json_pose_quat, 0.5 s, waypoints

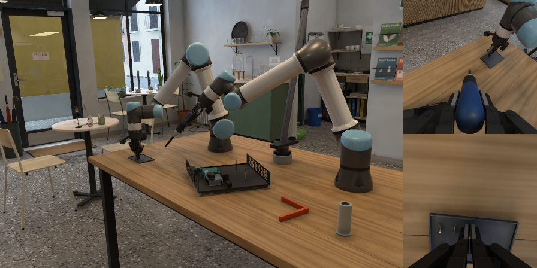R 535 -582 28, 0 0 -100, 5 -100 0, 2. L 410 -250 259, 45 -52 -72, -64 -76 14, 32. Camera 1423 1109 567, -61 -76 -22, -78 63 -3
{"right": {"position": [0.535, -0.582, 0.028], "rotation": [0.000, 1.000, 0.026, 0.000], "gripper": 0.002}, "left": {"position": [0.410, -0.250, 0.259], "rotation": [0.189, 0.880, -0.294, 0.322], "gripper": 0.032}}

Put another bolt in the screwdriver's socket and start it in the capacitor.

{"right": {"position": [0.534, -0.573, 0.044], "rotation": [-0.015, 1.000, 0.008, -0.008], "gripper": 0.000}, "left": {"position": [0.409, -0.250, 0.259], "rotation": [0.190, 0.879, -0.294, 0.323], "gripper": 0.000}}
